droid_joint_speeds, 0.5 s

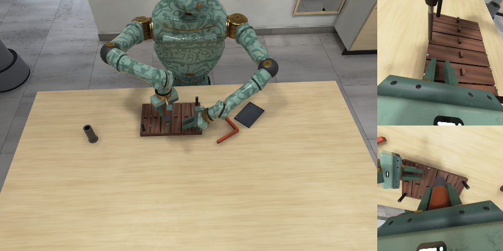R joints 123 24 -97 82 -112 113 -10, 582 -117 193, -1 0 -100, 50 -87 0, 34. L joints 103 26 -111 88 -47 37 -80, 548 -33 47, -6 -80 -60, -100 8 0, 20. Torso joints 186. Base. Camera 1361 -21 1190, -58 0 -82, 2 100 -1

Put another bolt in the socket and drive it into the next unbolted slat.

[0.01, 0.02, 0.01, 0.05, 0.00, 0.00, 0.03, 1.00, 0.00, 0.00, 0.00, 0.00, 0.00, 0.00, 0.00, 0.81, 0.000, 0.000, 0.000, 0.000]
